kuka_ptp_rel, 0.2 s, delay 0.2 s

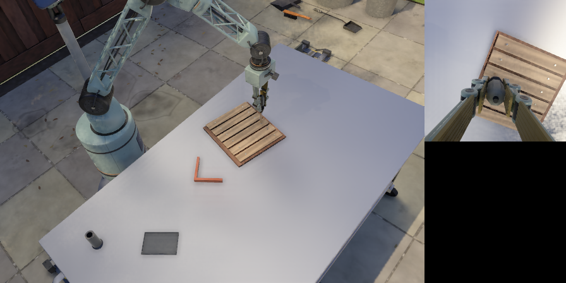R joints 16 33 101 0 45 41, 767 -208 162, 1 -1 -100, -83 -56 0, 30. Torso joints 10. Base. Camera 367 -1346 1404, 8 62 -78, 96 -25 -10

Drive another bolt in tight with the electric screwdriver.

PTP_REL {A1 -0.04, A2 0.28, A3 0.09, A4 -0.01, A5 -0.37, A6 0.05}
GRIP(14.9)
